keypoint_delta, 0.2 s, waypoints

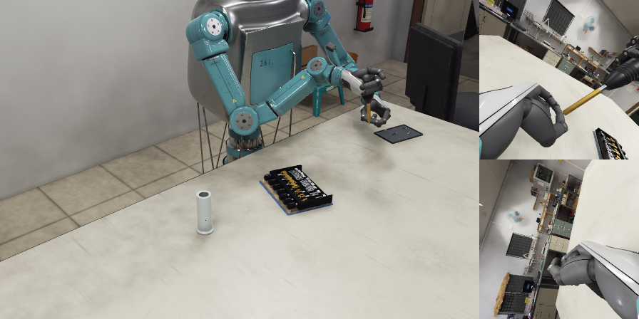R 429 506 1421, 95 -28 -14, -2 40 -92, 0, tips 36 63 103, 19 34 72, 5 33 71. L 412 694 1507, -59 29 -75, -80 -10 59, 0, tips 18 -42 106, 20 -52 107, 7 -45 64. Base. Camera 823, 0 48 88, 100 0 0

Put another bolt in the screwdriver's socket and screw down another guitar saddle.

R500499501500500498500501498t498502499i502510484m500510485 L491500506518501485520499488t500494496i501505497m500500500
